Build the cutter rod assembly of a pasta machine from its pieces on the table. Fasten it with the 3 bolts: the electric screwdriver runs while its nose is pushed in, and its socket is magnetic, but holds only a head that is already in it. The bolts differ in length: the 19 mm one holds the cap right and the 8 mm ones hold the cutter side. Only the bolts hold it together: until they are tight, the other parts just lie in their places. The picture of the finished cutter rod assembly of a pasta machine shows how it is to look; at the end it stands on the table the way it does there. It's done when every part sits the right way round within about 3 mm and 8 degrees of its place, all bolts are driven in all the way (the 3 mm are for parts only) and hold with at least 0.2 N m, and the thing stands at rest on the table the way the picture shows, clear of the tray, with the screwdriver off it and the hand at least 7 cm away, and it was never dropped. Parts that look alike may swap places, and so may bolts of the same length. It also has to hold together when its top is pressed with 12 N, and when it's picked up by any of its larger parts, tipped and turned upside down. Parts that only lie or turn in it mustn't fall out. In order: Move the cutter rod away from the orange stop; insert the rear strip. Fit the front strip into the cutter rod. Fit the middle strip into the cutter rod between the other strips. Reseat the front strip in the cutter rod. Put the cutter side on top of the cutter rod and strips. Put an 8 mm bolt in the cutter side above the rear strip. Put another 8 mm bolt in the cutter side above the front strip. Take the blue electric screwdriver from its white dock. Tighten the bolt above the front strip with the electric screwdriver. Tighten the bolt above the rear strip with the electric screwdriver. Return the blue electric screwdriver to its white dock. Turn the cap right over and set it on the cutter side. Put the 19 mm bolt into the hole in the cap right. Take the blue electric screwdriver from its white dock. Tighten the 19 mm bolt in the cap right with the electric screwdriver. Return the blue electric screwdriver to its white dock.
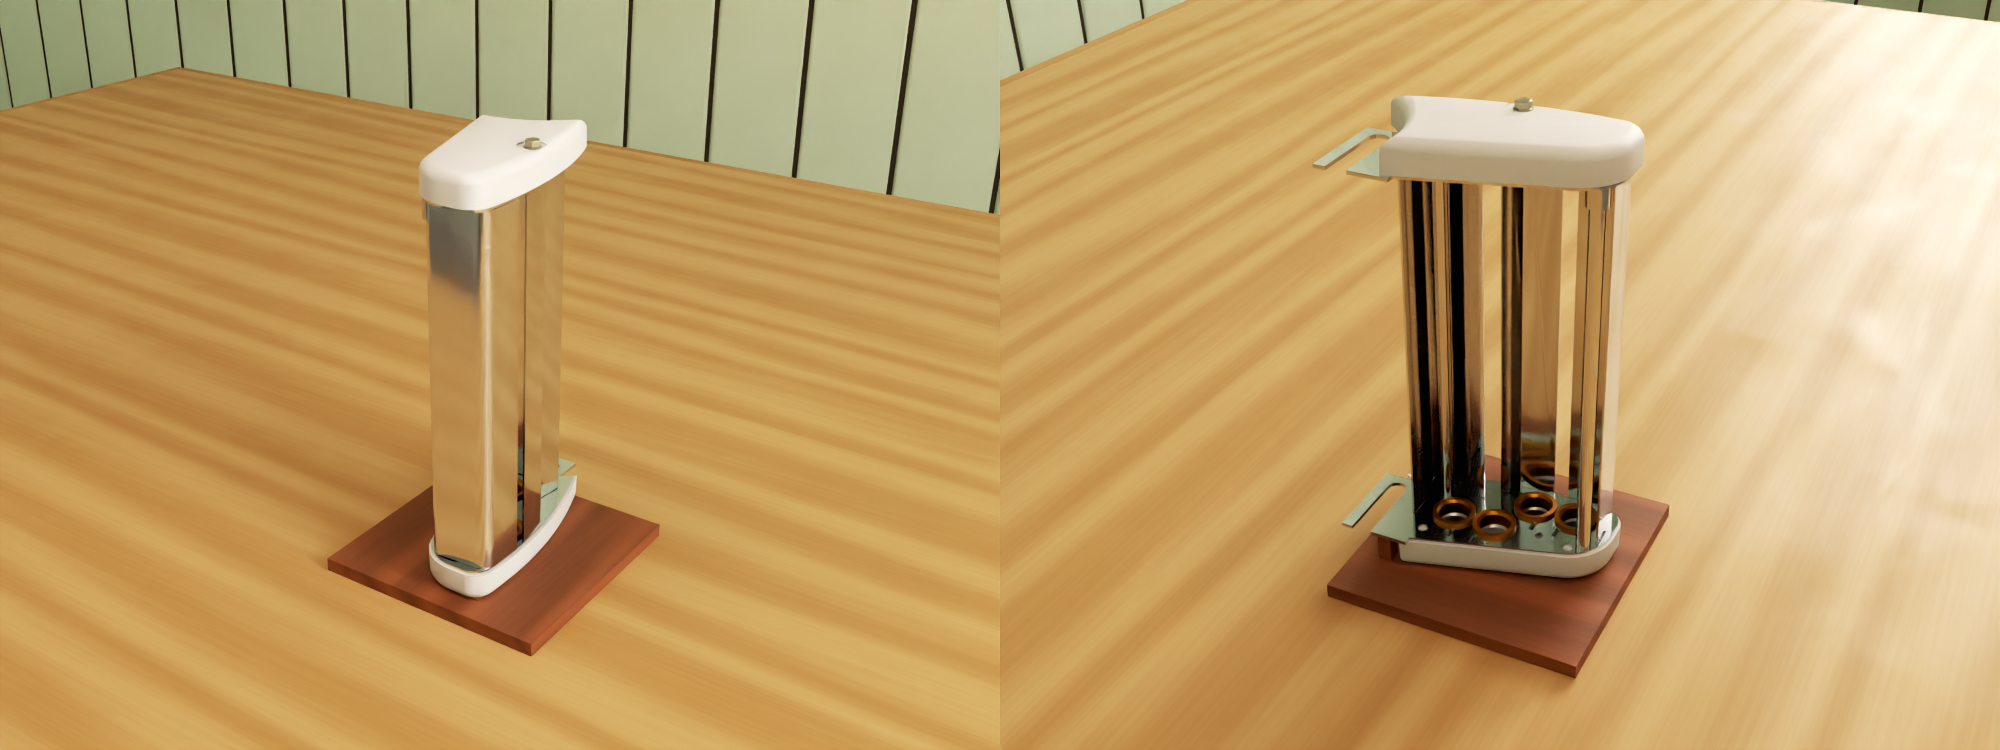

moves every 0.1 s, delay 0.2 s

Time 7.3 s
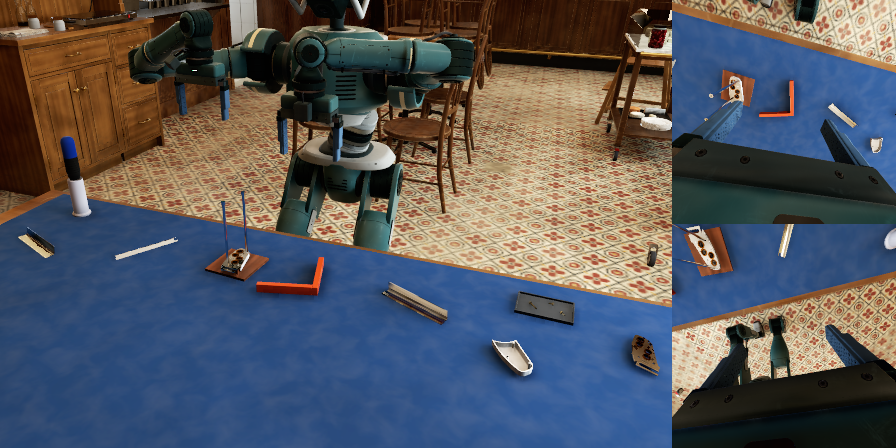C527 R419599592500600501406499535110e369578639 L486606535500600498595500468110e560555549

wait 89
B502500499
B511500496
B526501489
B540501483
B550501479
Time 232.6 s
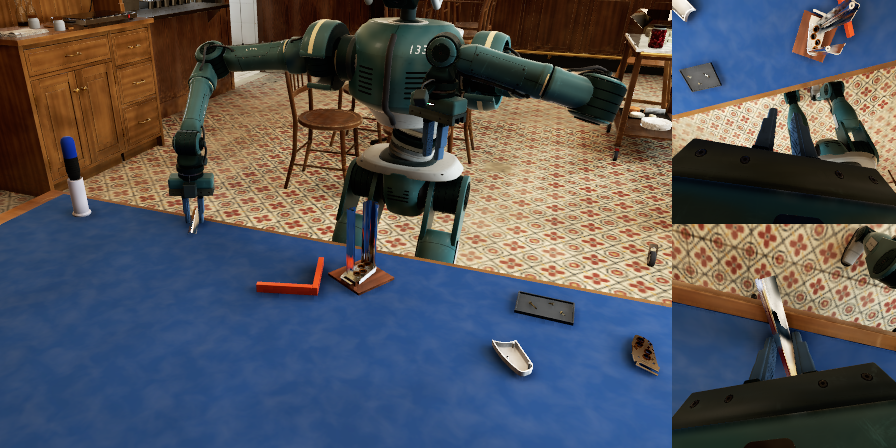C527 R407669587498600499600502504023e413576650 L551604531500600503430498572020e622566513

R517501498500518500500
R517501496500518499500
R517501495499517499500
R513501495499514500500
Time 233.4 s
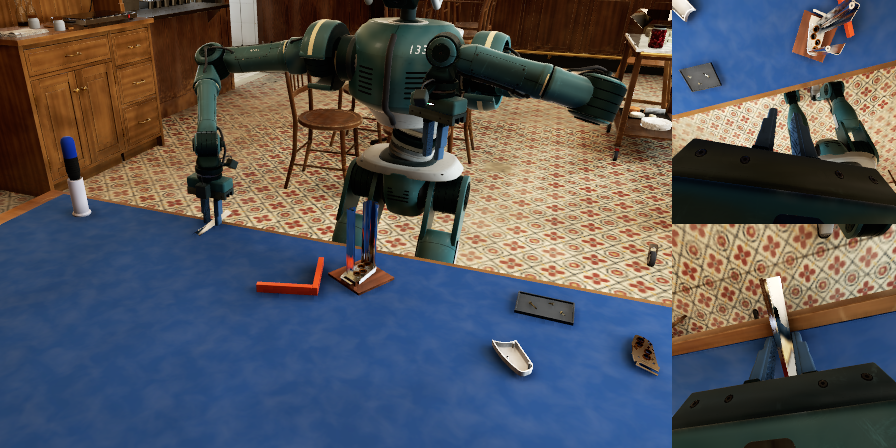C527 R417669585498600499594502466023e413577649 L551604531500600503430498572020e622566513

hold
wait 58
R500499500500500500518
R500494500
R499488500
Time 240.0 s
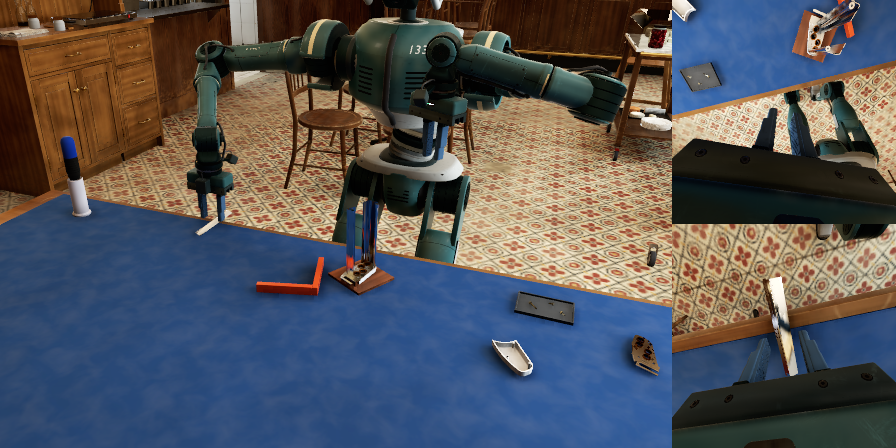C527 R417664585498600499594501466041e414575652 L551604531500600503430498572020e622566513

R501492519498501482500
R502498521495502481500
R501501520492502483500
R501501516491503487500
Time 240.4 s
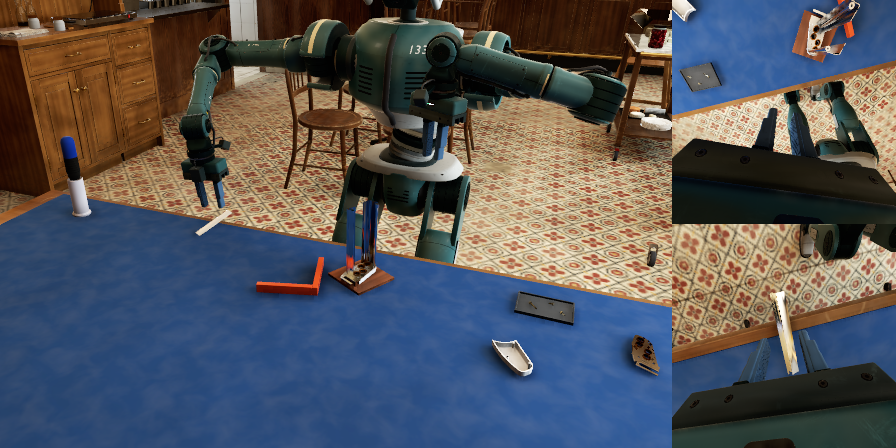C527 R418659592519598498592481465041e416571660 L551604531500600503430498572020e622566513

R500500513492503491500
R499500512493502494500
R499501507496501497500
hold
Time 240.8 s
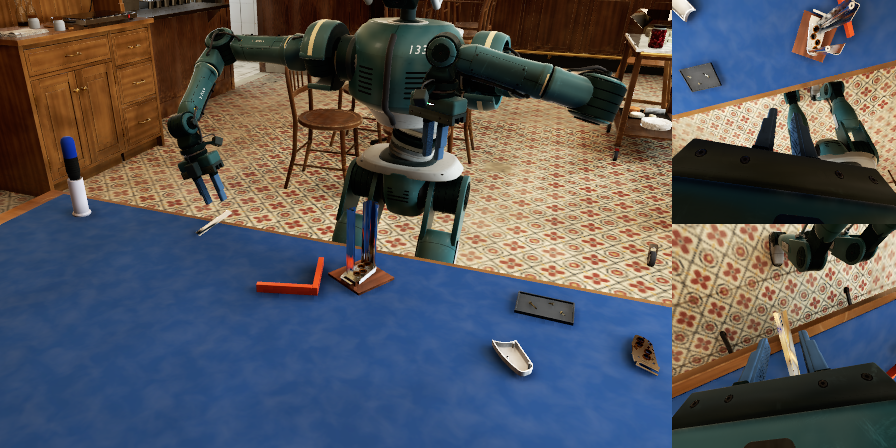C527 R418660600537592484585460466041e419568666 L551604531500600503430498572020e622566513

hold
hold
hold
hold
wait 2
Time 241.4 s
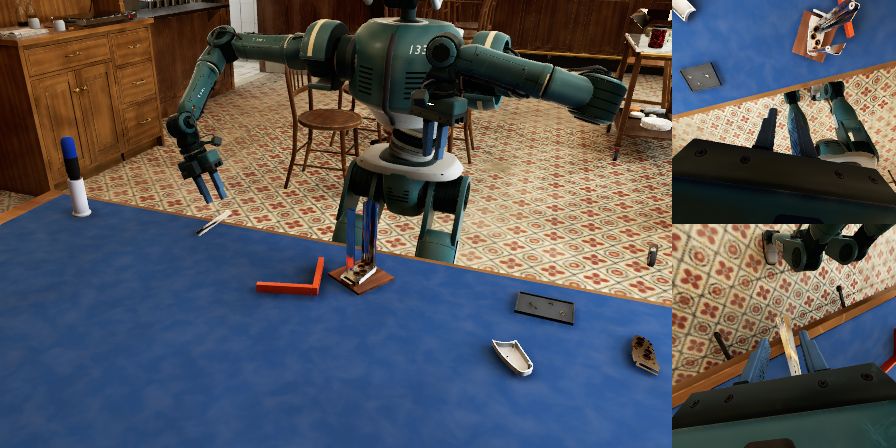C527 R418660600538591483584459466041e419568667 L551604531500600503430498572020e622566513

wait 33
R501502500
R505510499500499500500
R509519497501499500500
R511523496
R511523496500501499500
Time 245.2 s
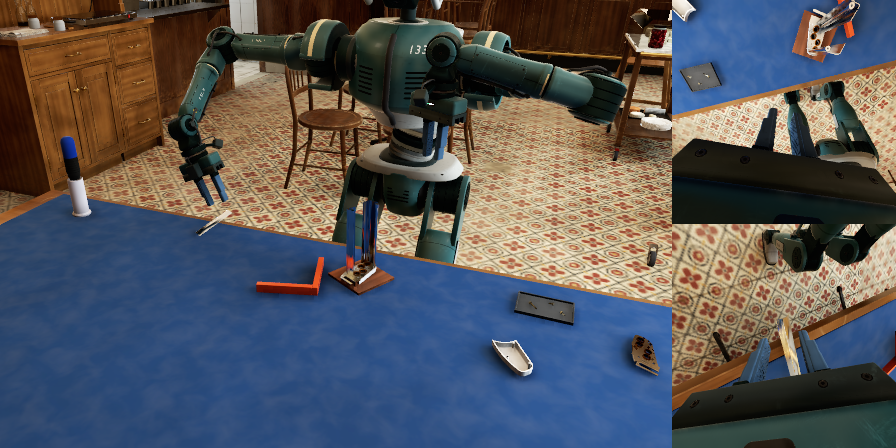C527 R420666599538591484585459466041e418569665 L551604531500600503430498572020e622566513

R509521497
R507517497499501500493
R505510498
R502503500500500500500
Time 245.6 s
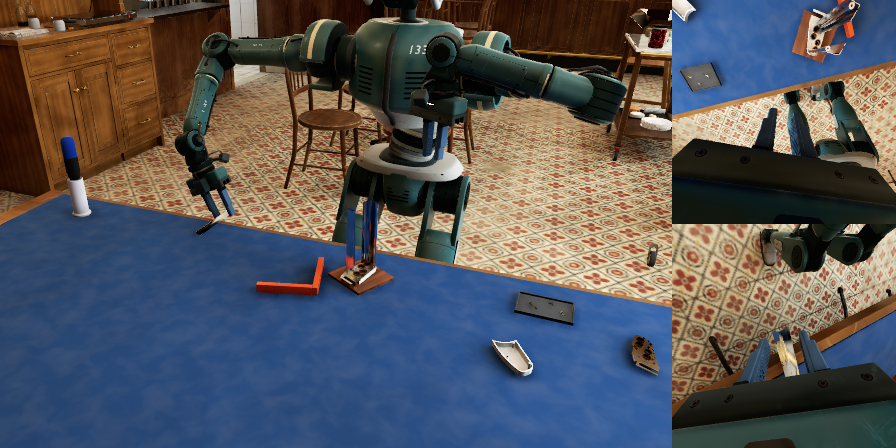C527 R424673598539591483584458466039e416572660 L551604531500600503430498572020e622566513

R500499500500500500493
hold
R500500500500500500495
hold
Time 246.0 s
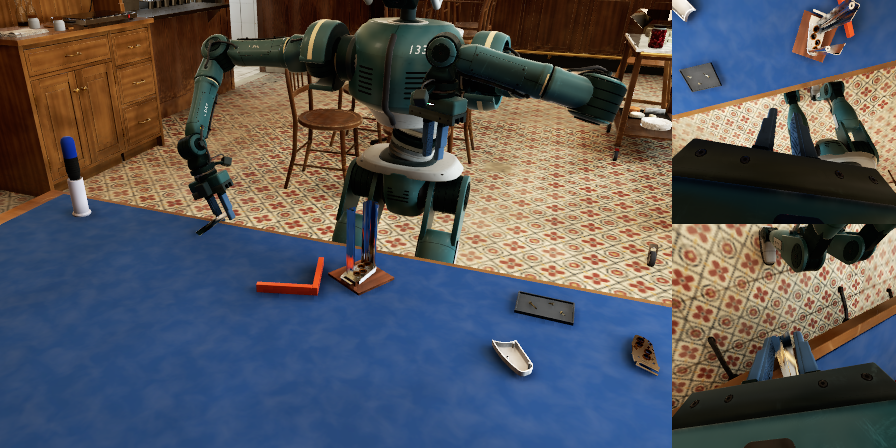C527 R424674598538591483584458465027e416573660 L551604531500600503430498572020e622566513

R500500500
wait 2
R500499500500500500495
R500496500
R500494500500500500496
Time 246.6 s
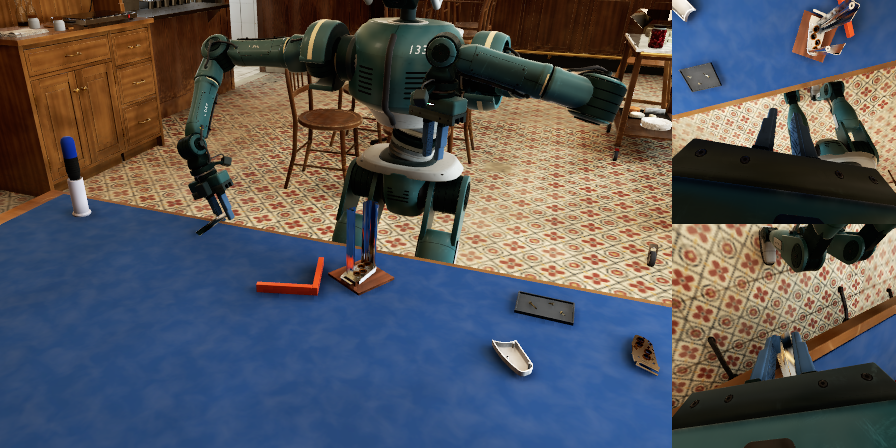C527 R424674598539591483584458465019e416573660 L551604531500600503430498572020e622566513

R500495500
R499497500500500500496
R499498500
R500498500500500500497
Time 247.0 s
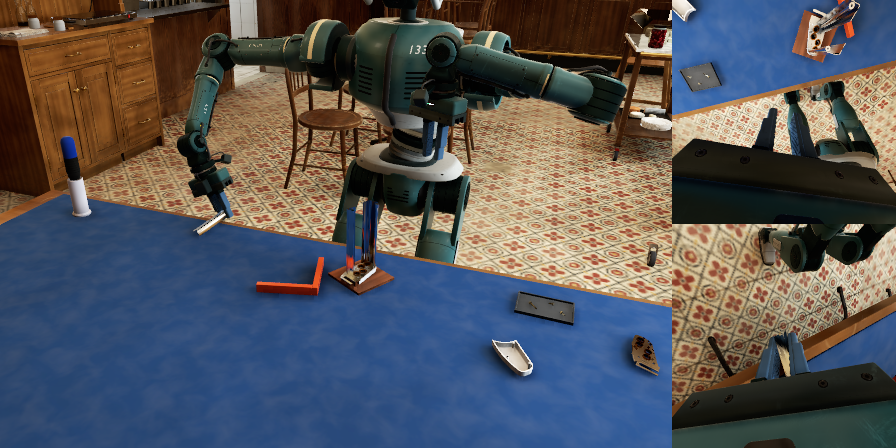C527 R424672598539591483584458465010e416572661 L551604531500600503430498572020e622566513

hold
R500500500500500500497
hold
hold
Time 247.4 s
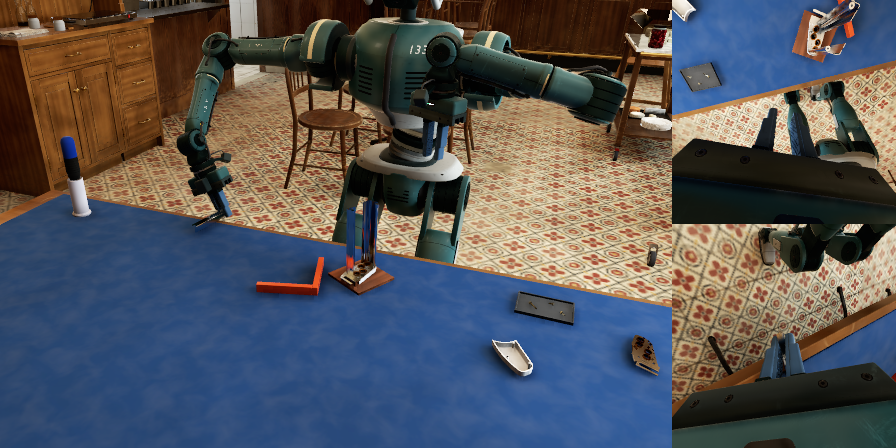C527 R424671598539591483584458465006e416572661 L551604531500600503430498572020e622566513

R500500500500500500504
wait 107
R500493501 L494499503500504500500
R500478500500499500500 L481496508502513501500
R500462499498496499500 L471494513503522503500
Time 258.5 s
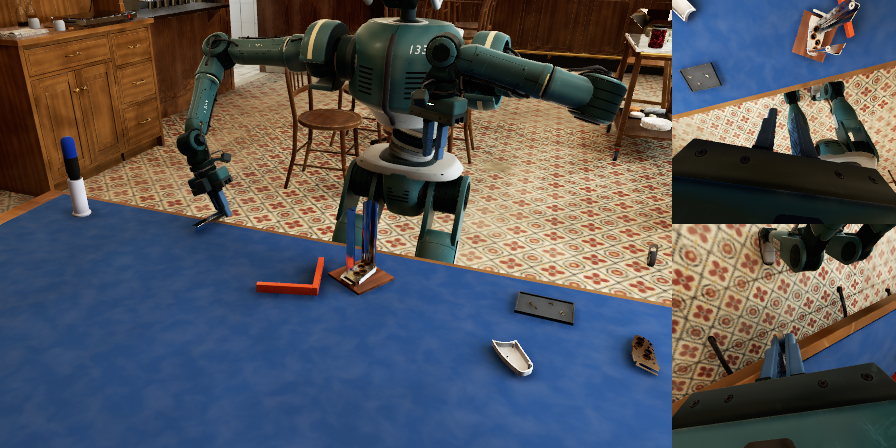C527 R424671598539591483584458466006e417571662 L551604531500600503431498572020e621566512

R501452499493491497500 L469494515504528504500
R505449498489487495500 L470494514503531505500
R511448495487484494500e511493519 L471494513503532506500
R522457491485481494500 L472495512503531506500
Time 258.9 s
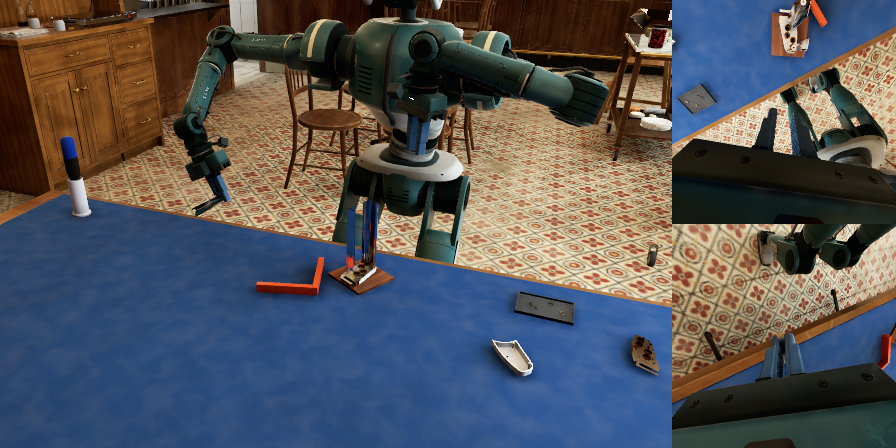C527 R425651598544588480586453479006e421565670 L537601537497600508465491593020e607566508

R537474484482480493500 L474495512503531506500
R548490480480480492500 L474495512503532507500
R551502478479481493500 L474496513502532507500
R551507478478481493500 L474498514502531508500e475504500
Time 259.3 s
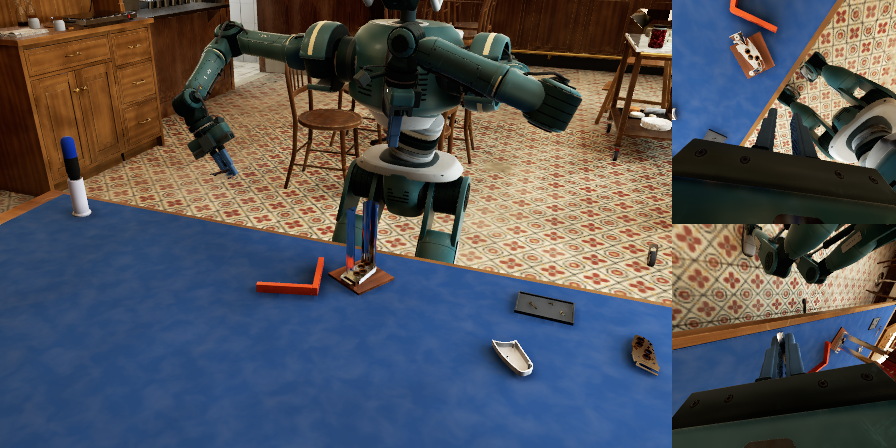C527 R437639592556579475583445512006e422565672 L527599542494599514506487599020e596569507

R550509478477483493500 L474502514502531508500
R549509478477485493500e488511475 L476508513501529508500
R549509479477486494500 L481514513501525508500
R549509479477488494500 L487519511501521507500
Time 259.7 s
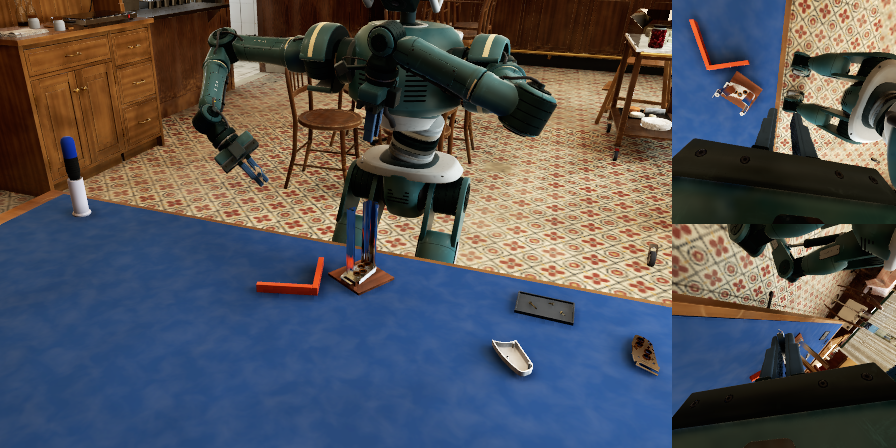C527 R459642583572562469568447551006e417570663 L515599548491598520552487584020e585571507

R550509478478490494500e490521464 L493521508501516505500
R549509478479491495500 L496516505500510503500
R547509478481493496500 L499508503500505502500
R544509480484495497500 L500502501
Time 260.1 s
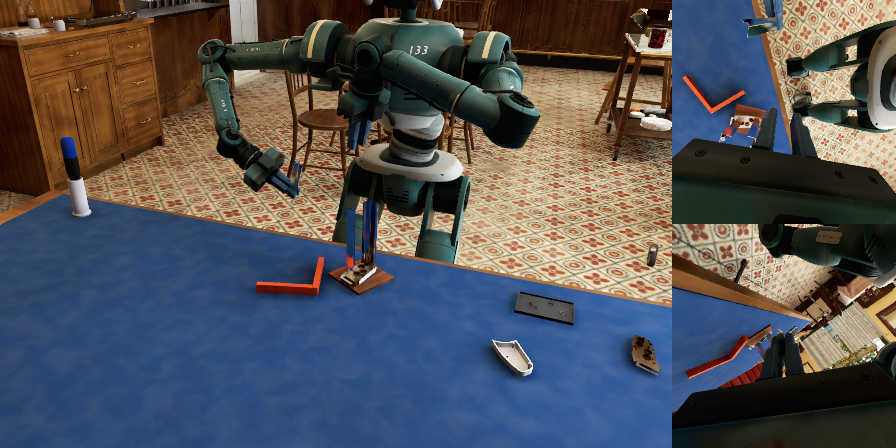C527 R481645573583544465552463577006e413579648 L510607553489596524575492566020e582578508

R540508482487497497500
R533507485491498498500
R526506488494499499500
R518504492496499499500
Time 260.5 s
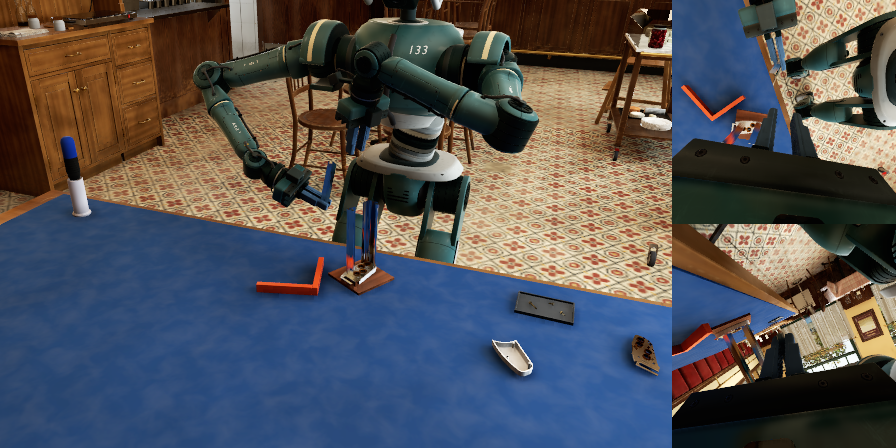C527 R499648566588531463544479587006e415592636 L510608553489596525576493564020e582578508

R508502497
R502501499
hold
hold
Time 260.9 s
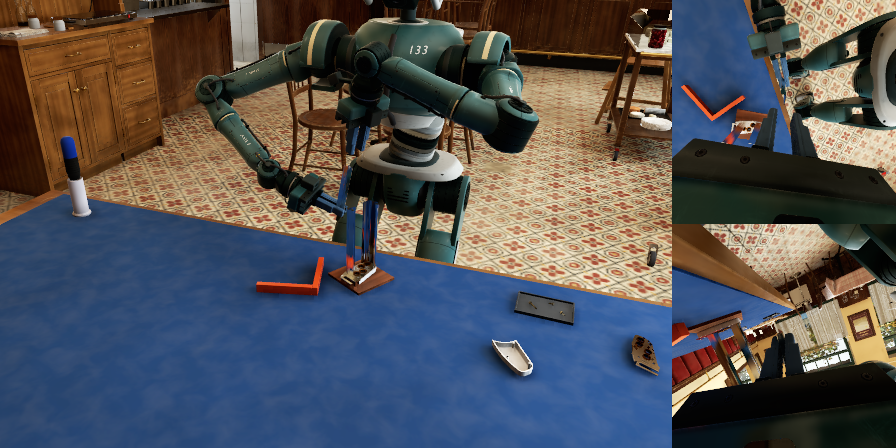C527 R505650563588528463543483589006e416596633 L510608553489596524576493564020e582578508

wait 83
L500502501
L499509503
L498517505
L497522506
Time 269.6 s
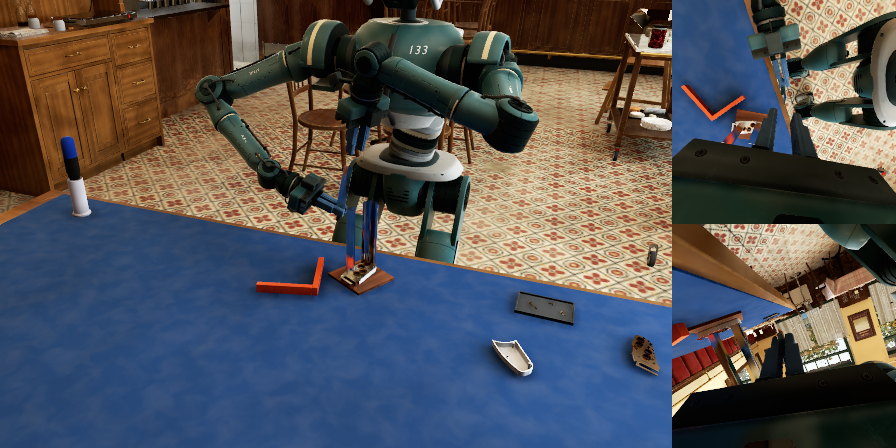C527 R505650563588529463543482589006e416596633 L510608553489596524576493564020e582579508

L497523506
L498522506
L498522506
L497520505
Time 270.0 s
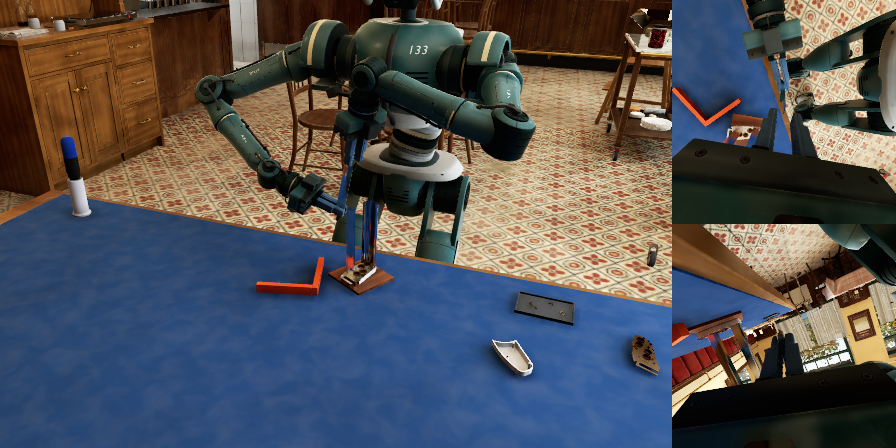C527 R505650563588529463543482589006e416596633 L509618556489596525576493564020e582584509

L498516504500500500480
L499509502
hold
hold
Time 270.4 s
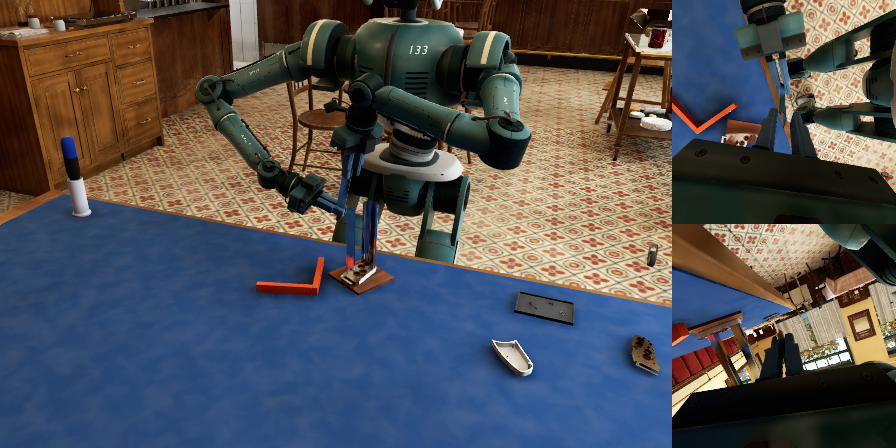C527 R505650563588529463543482589006e416596633 L508625558489596525576492564011e581588510

hold
R500500500499500501500
hold
L500500500501500500500
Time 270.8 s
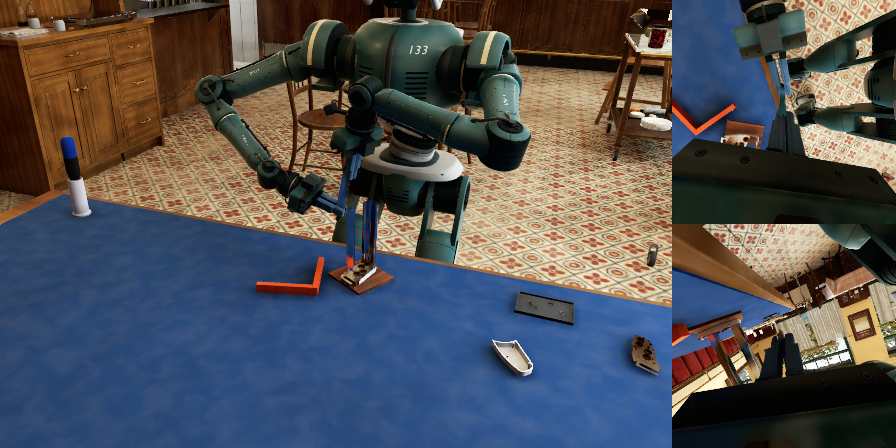C527 R505650563588529463543482589006e416596633 L508626558489596524576493564000e581588510

hold
hold
hold
hold
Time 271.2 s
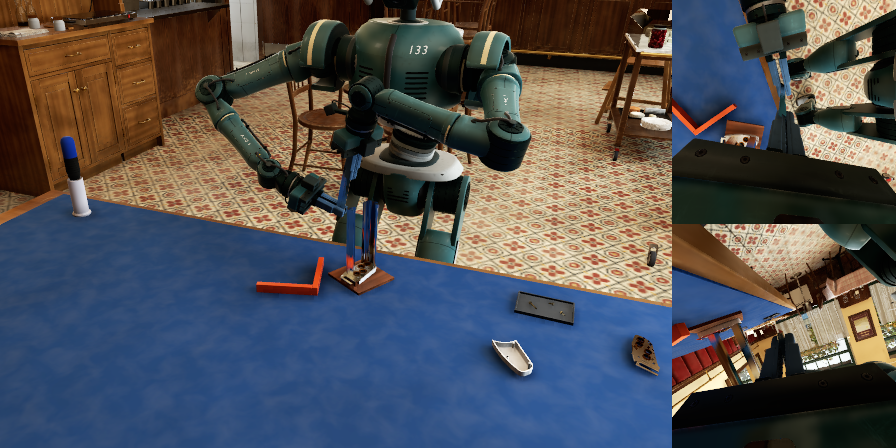C527 R505650563588529463543483589006e416595633 L508626558488596525576493564000e582588510

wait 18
R500500500500500500514
hold
hold
hold
R497499501
R487496506
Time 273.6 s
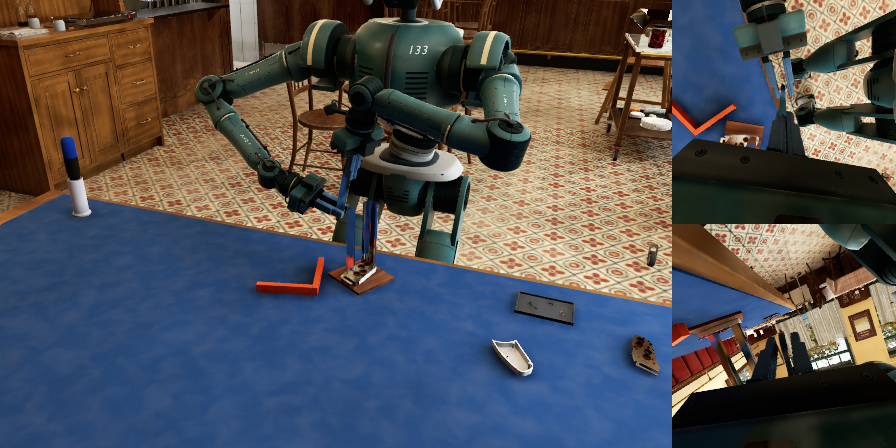C527 R505650563588529463543483589020e416595633 L508626558489596525576492564000e581588510

R477492509499502500500
R469487507497507501500
R470484499496513504500 L502499499500497499500
R484486484497521509500 L507498494499489496500
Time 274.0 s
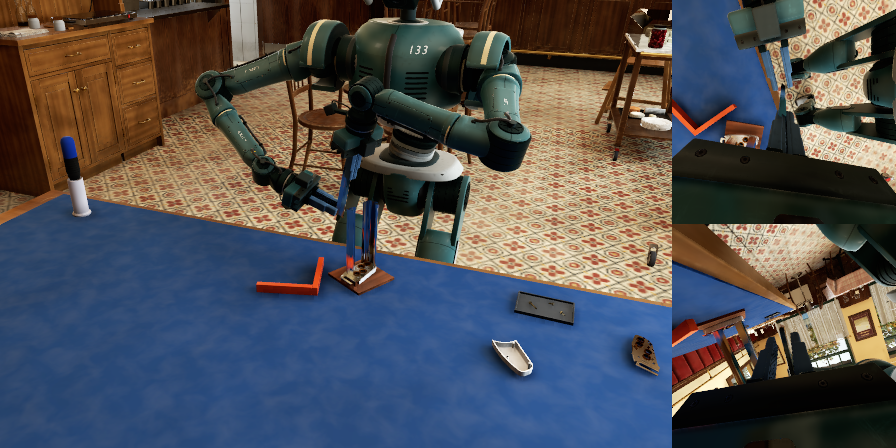C527 R498647565587529460545484588020e415590642 L508626558489596525576492564000e582588510

R498490475499523512493 L511497489499483494500
R504494478502516511500 L510498489499483494500
R503495484504509509500 L507498491499485494500
R502496487505507508495e493484470 L506498493499486495500
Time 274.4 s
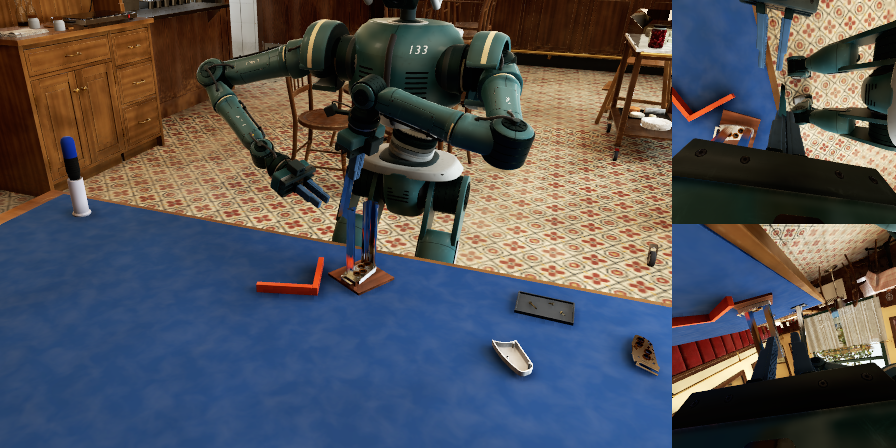C527 R493642559568537437569495572014e414586644 L511625555490597522564489576000e584586509

R503498488505506508500 L506498491498483494500
R506498487507503509497 L506498488498478493500
R505497487507502509500 L503498485497473492500
L501499484497471491500
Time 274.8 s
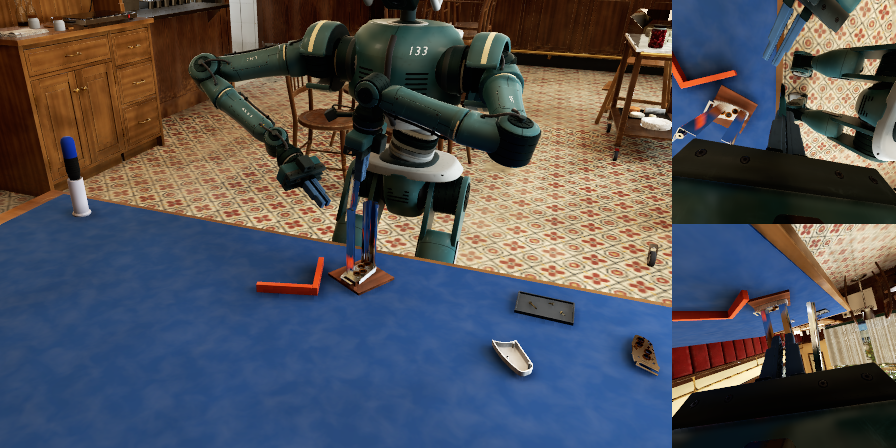C527 R494640553556550434576499564002e412579629 L514624551494598518542486590000e586584509

L498499485496471492500
R499499500 L495499487496471493500
R501501497 L493499487496471494500
R505506493498500499500 L493499486495471494500
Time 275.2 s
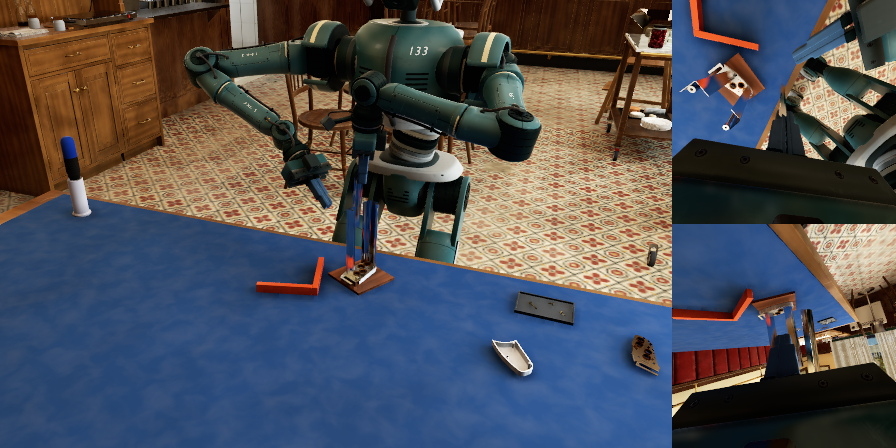C527 R495640550552556436577500563000e412576623 L514624544500599512499488599000e583581508

R510512488496501498500 L493500486495471494500
R513517483496502498500 L493501485495471495500e491486500
R516521480496502498500 L495502483495473496500
R517524478498502499500 L498502482495477497500e498489500
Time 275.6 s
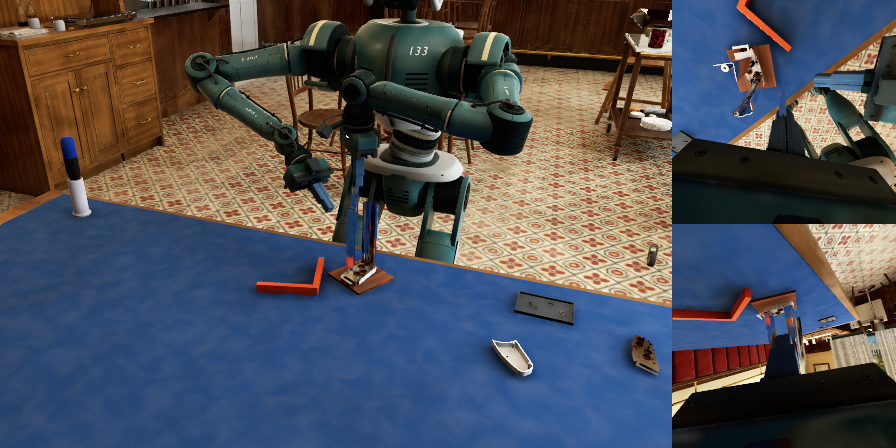C527 R498643547553553434578501563000e414584619 L511624538505600506456496590000e579578509

R517524480501501500500 L501504482496483498500
R515521482503499501500 L504506482498491499500
R513519485504498502500 L506507485
R510514488503498502500 L503504492
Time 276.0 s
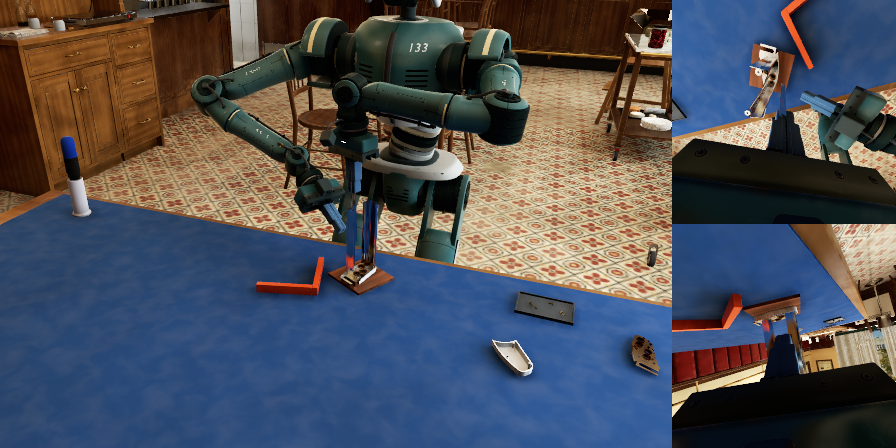C527 R505653538552552432579501561000e420594608 L511625530508600502431504572000e580575508

R507511492502498502500 L501501498
R503506496
R501501499
hold
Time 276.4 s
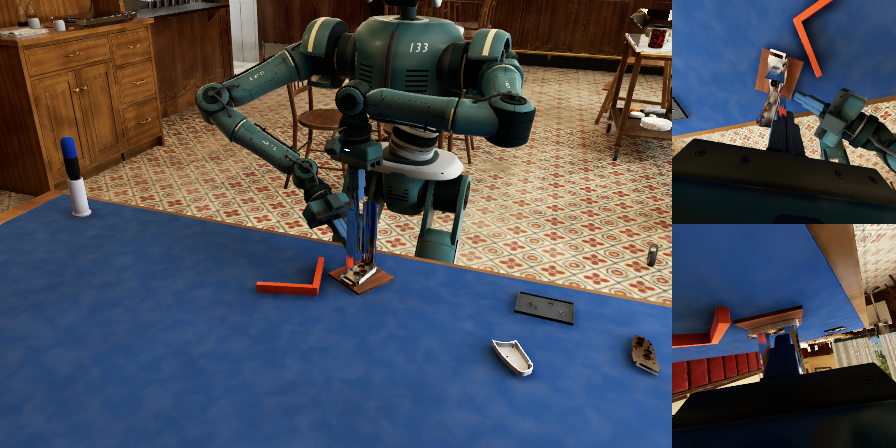C527 R509659533553556436577501564000e423594601 L512627527508600502430504572000e581576508

hold
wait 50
L500501500
R501504497 L499506499499500500500
R502509495 L497512499498500499500
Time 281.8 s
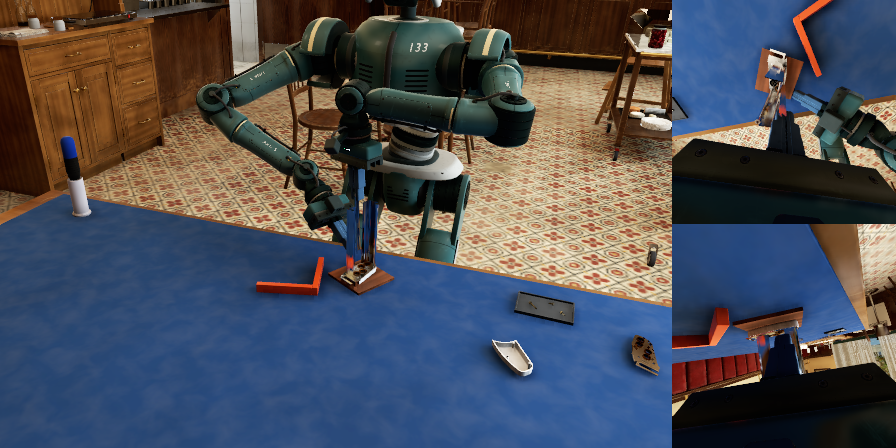C527 R509659533553556436577501564000e423594601 L512627527508600502431504572000e581576508

R502512494 L497514499497500499500
R502512495 L498512499
R502510495500501500500 L499511499498500500500
R502508496 L498509499498500500500
